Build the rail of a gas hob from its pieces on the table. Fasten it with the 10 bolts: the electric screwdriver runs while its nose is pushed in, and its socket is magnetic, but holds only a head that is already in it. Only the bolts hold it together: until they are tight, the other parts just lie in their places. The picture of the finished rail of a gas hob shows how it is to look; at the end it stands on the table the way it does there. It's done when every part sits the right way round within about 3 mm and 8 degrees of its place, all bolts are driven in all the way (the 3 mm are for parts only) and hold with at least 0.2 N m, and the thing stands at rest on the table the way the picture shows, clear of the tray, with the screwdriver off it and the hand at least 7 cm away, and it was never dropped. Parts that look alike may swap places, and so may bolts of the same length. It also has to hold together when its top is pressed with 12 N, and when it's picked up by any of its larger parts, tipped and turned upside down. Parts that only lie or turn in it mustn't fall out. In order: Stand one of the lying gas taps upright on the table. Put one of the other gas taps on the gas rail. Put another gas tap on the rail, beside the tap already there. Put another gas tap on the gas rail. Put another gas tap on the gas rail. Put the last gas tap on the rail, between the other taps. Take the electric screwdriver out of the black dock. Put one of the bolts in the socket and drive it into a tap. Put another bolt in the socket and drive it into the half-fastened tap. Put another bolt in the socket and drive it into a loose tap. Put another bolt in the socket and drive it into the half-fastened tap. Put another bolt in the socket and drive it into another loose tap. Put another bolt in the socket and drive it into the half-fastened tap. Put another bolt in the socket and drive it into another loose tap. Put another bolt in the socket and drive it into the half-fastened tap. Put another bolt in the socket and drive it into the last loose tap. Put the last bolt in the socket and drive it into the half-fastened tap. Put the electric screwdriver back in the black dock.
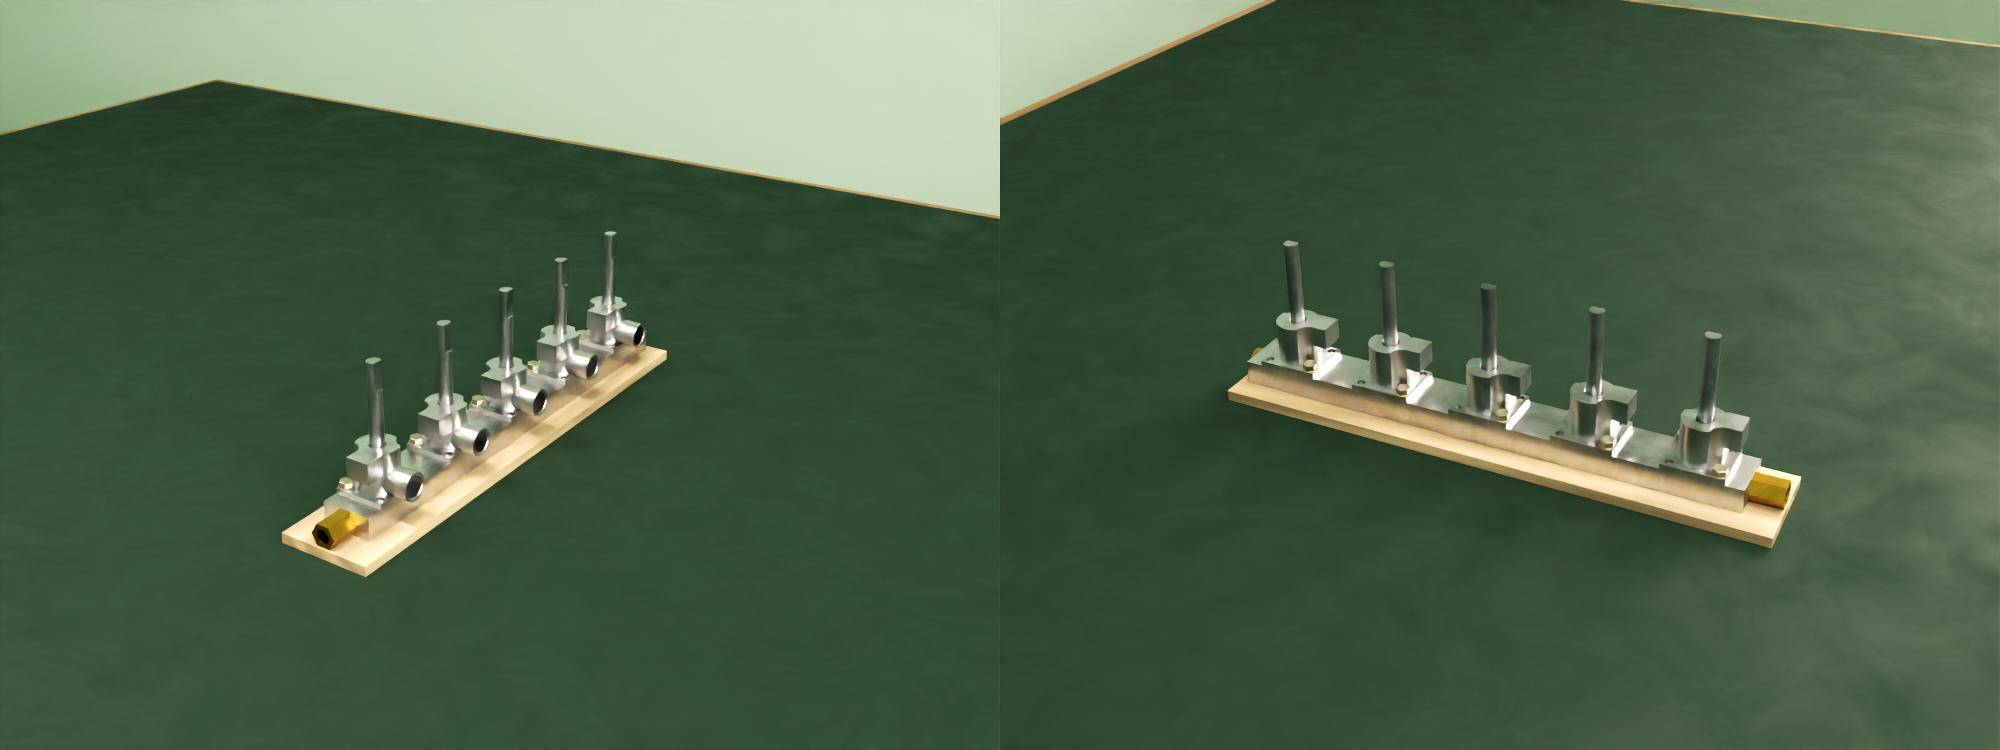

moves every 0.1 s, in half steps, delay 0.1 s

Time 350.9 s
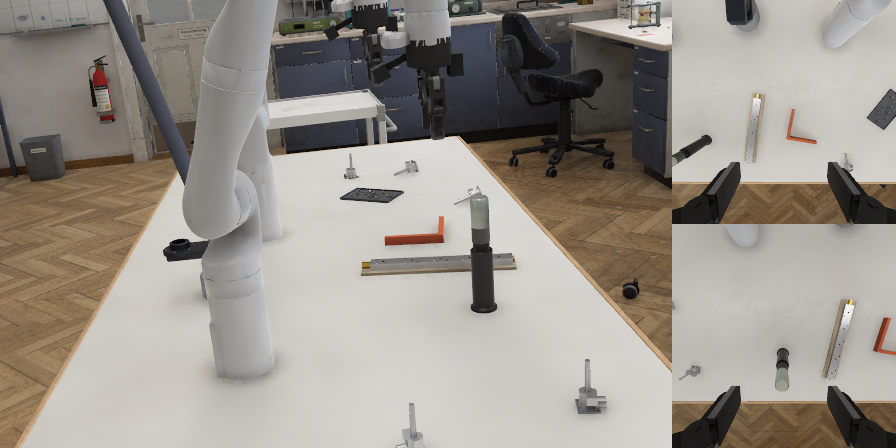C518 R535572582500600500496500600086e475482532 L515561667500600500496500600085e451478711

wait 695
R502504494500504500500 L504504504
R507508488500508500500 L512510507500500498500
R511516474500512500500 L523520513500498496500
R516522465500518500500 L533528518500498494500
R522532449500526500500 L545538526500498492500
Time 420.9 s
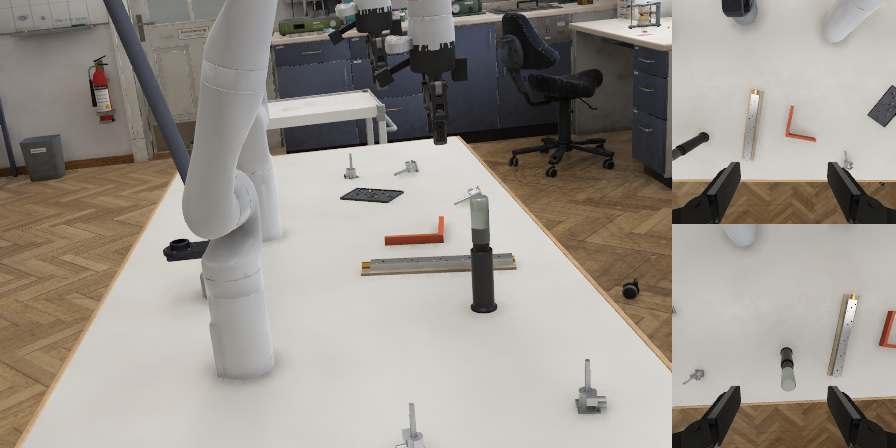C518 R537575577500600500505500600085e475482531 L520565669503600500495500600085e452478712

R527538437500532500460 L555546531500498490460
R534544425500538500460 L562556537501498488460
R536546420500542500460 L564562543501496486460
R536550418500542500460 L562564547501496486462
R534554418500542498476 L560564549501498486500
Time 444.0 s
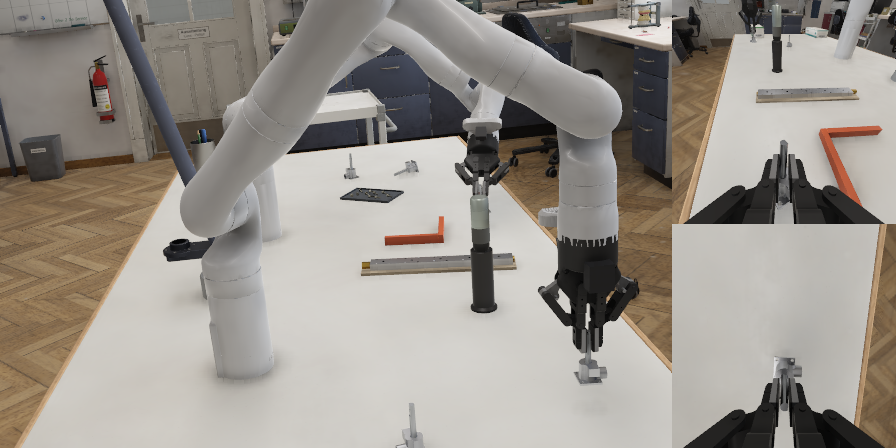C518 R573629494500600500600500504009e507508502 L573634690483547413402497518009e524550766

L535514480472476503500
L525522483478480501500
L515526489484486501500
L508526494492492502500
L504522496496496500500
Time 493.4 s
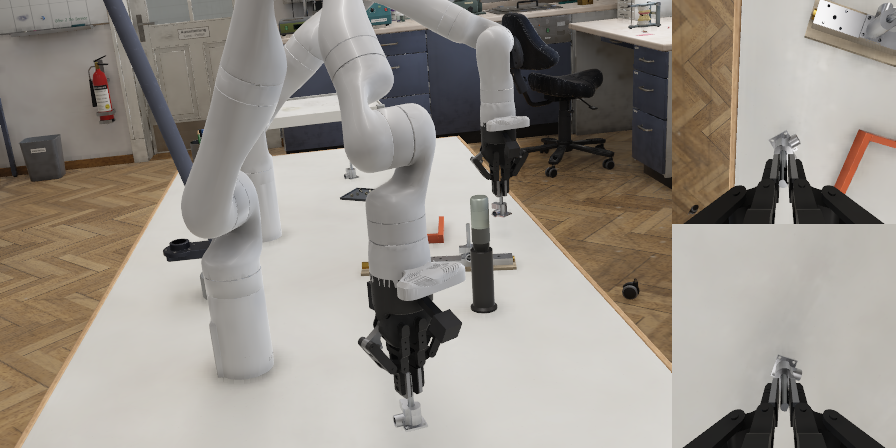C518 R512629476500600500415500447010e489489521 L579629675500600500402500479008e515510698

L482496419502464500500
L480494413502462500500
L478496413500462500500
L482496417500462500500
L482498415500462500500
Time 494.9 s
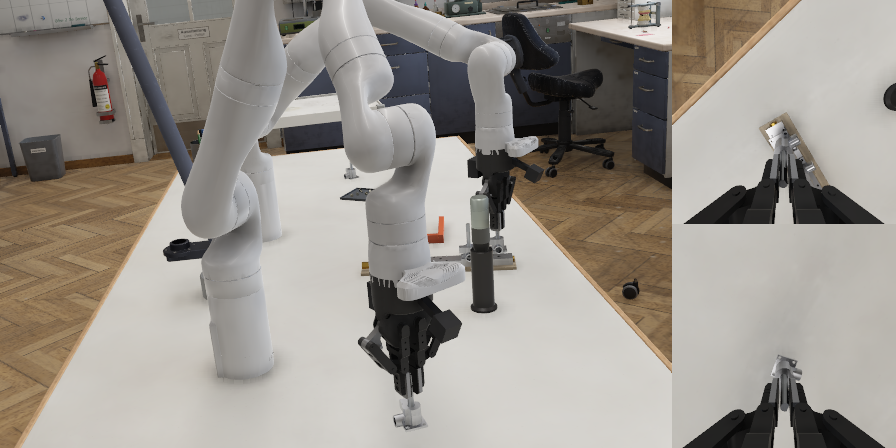C518 R512629476500600500415500447010e489489521 L569632630499600500439500421008e511517668

L500500500
hold
hold
hold
hold
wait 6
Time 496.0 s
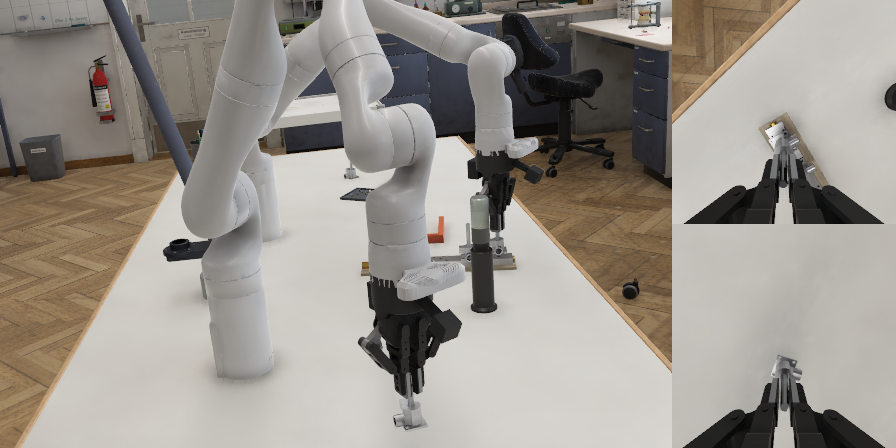C518 R512629476500600500415500447010e489489521 L569632630499600500439499421008e511517668

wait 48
L502504502
L502508502
L502512504
L500510502
L500508500
L500508500
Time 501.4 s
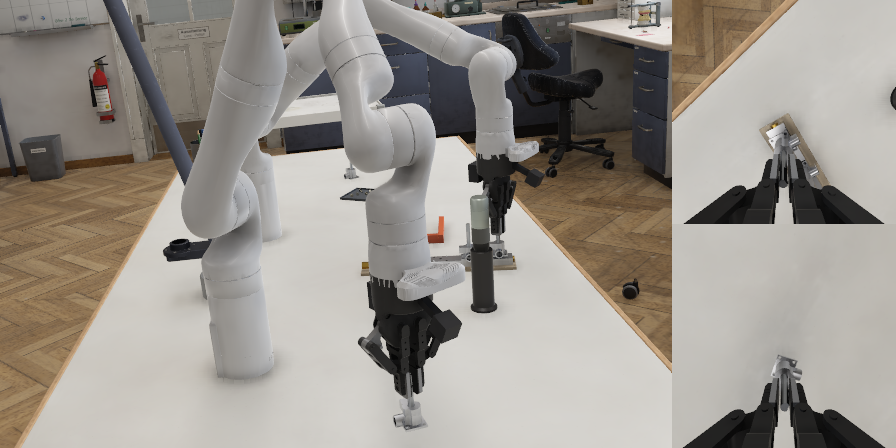C518 R512629476500600500415500447010e489489521 L569634630499600500439499421008e511518668

L500506500
L500504500
hold
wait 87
L500502500500500500520
hold
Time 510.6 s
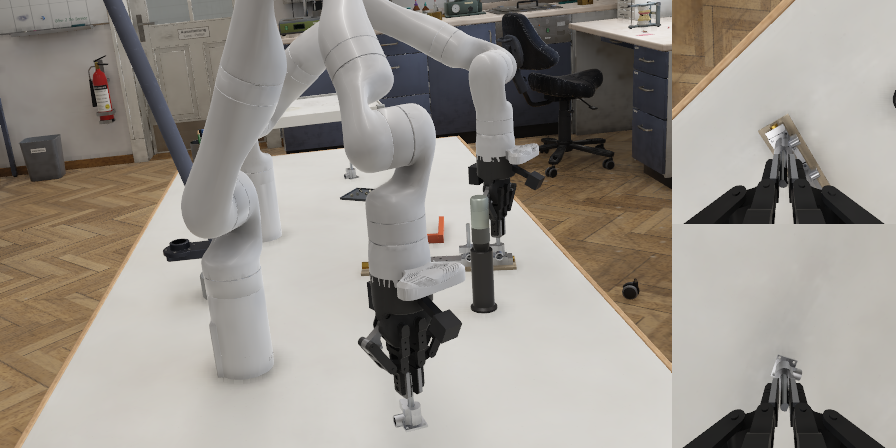C518 R512629476500600500415500447010e489489521 L569635630499600500439499421008e512518668

hold
hold
hold
L500498500
hold
hold
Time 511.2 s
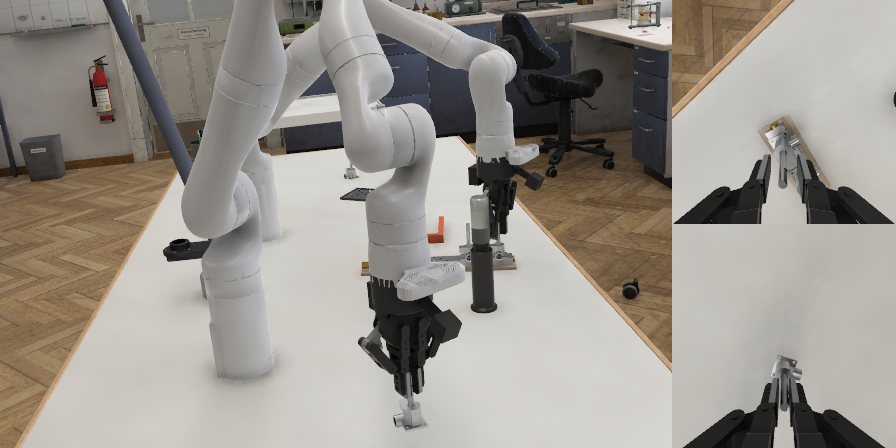C518 R512629476500600500415500447010e489489521 L569635630499600500439499421029e512518668

L500498500
L500494500
L500486500
L500474502
L498464508500498500500
L495452516498496498500
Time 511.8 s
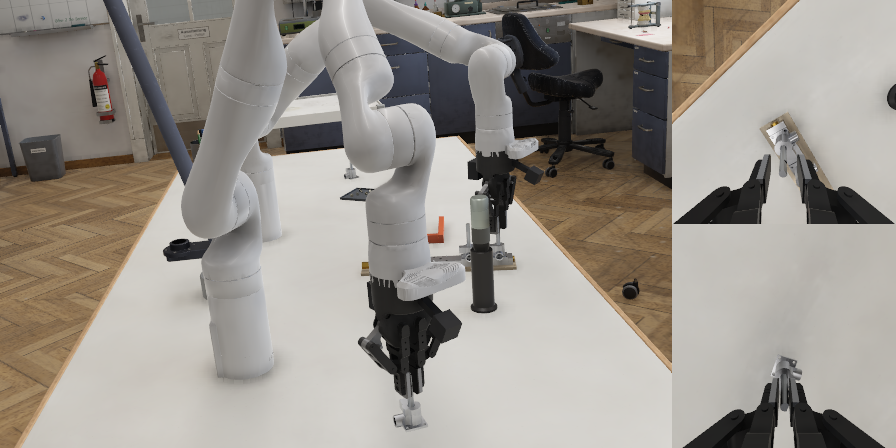C518 R512629476500600500415500447010e489489521 L569631631499600500439499421029e510515669

L493442528498496498500
L492436540496494496500
L493438554496490494500
L493450570494488492500
L494466582494488492500
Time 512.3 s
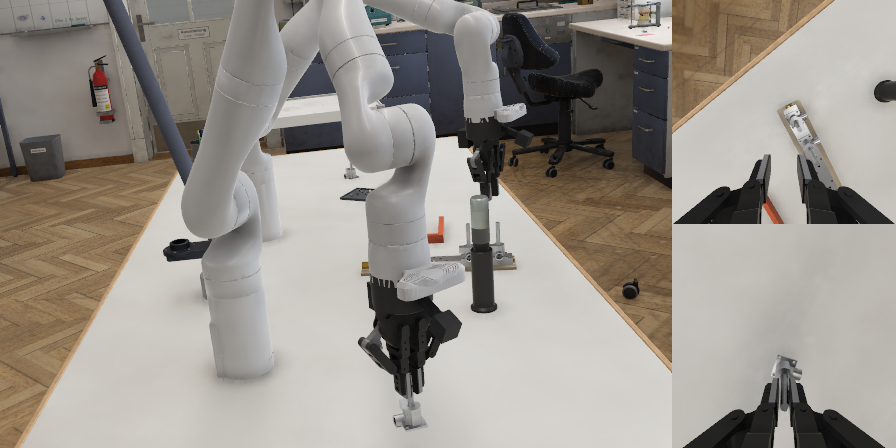C518 R512629476500600500415500447010e489489521 L567615643505600496445500417029e501502680

L498480592494486492500
L499490596494486492500
L501502604494484490500
L499512602495484488500
L497516602495486488500
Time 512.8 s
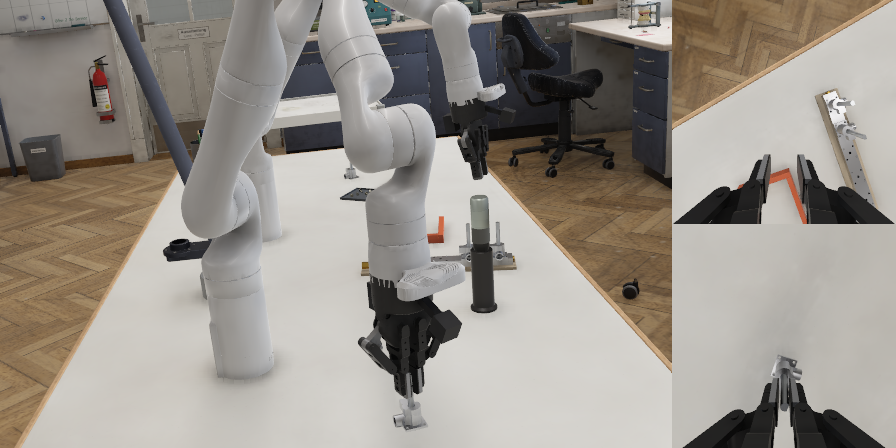C518 R512629476500600500415500447010e489489521 L567614668515599493457500410029e492492695

L495518602495486488500
L495518600495484488500
L493516596495484488500
L493514598495484488500
L491516600497484488500
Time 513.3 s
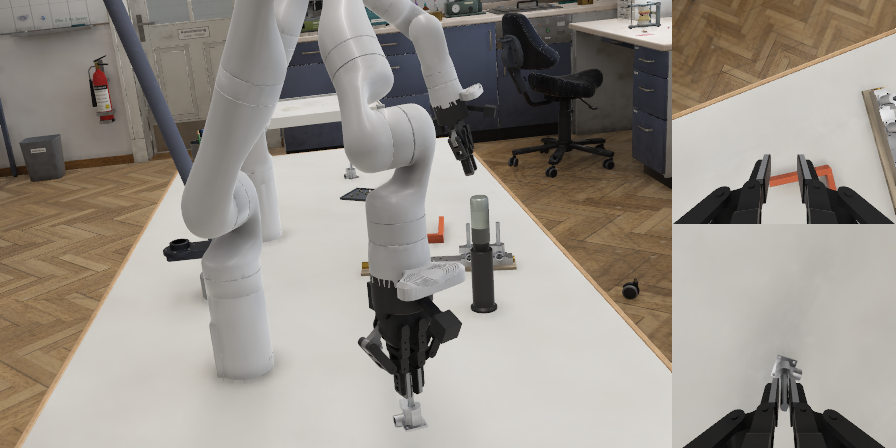C518 R512629476500600500415500447010e489489521 L565619695527596491469499405029e486488708

L491518602497484488500
L491518602497484486500
L489520602497484486500
L483522599497484486500
L483520599499484488500
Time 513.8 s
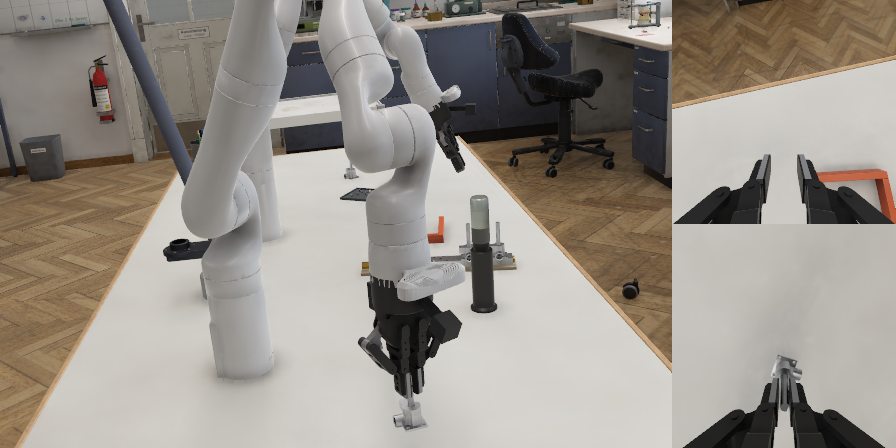C518 R512629476500600500415500447010e489489521 L562624721540592493484499401029e483488725

L483516597499484488500
L481514595499484486500
L477516595499484486500
L474516593499486486500
L471516597499484486500
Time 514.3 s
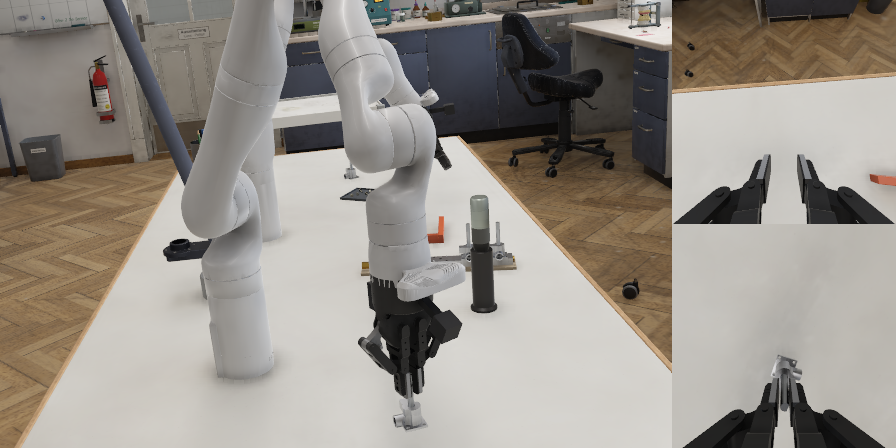C518 R512629476500600500415500447010e489489521 L557628747551586499498500400029e475491749

L467518597499484486500
L467518599501484486500
L465520600501484486500
L465518602501484486500
L461518600501484486500
